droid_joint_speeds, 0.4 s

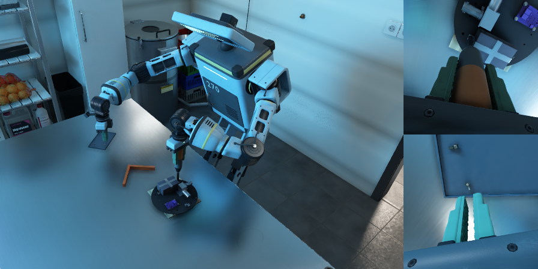R joints 87 32 -73 58 71 -82 -117, 614 -308 48, 1 1 -100, -63 -78 -1, 9. L joints 83 33 -61 105 67 -106 -18, 482 164 166, 4 1 -100, 98 17 4, 34. Torso joints 447. Base. Camera 1127 1029 1113, -53 -60 -60, -77 64 5

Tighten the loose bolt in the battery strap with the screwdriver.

[0.00, 0.00, 0.00, 0.00, 0.00, 0.00, 0.00, 0.91, 0.00, 0.00, 0.00, 0.00, 0.00, 0.00, 0.00, 1.00, 0.000, 0.000, 0.000, 0.000]
